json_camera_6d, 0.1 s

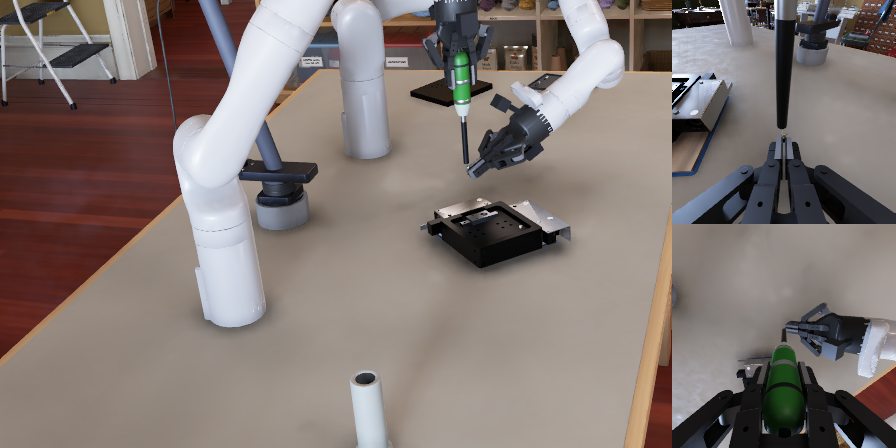R 225 -272 1868, 12 90 41, 94 -24 25, 31. L 272 -109 1961, -77 63 -1, -35 -40 85, 2. Camera 851, -12 -89 -44
{"right": {"position": [0.225, -0.272, 1.868], "rotation": [-0.322, -0.359, 0.876, 0.939, -0.240, 0.247], "gripper": 0.031}, "left": {"position": [0.272, -0.109, 1.961], "rotation": [-0.530, -0.660, -0.533, -0.346, -0.405, 0.846], "gripper": 0.002}}

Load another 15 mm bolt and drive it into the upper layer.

{"right": {"position": [0.225, -0.263, 1.873], "rotation": [-0.322, -0.361, 0.875, 0.939, -0.239, 0.247], "gripper": 0.000}, "left": {"position": [0.271, -0.097, 1.965], "rotation": [-0.534, -0.676, -0.508, -0.329, -0.388, 0.861], "gripper": 0.002}}
